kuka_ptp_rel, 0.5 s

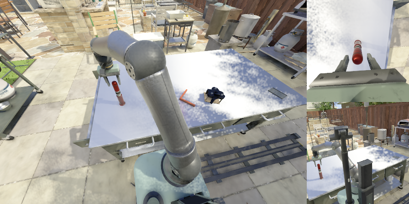R joints -26 29 1 79 -1 72 29, 549 261 214, -1 0 -100, 3 100 0, 56. Torso joints 408. Base. Head -13 52. Camera 6 133 653, 60 -14 -78, -23 -97 0

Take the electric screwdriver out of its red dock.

PTP_REL {A1 -0.03, A2 2.31, A3 0.02, A4 4.32, A5 -0.09, A6 -6.63, A7 0.12}
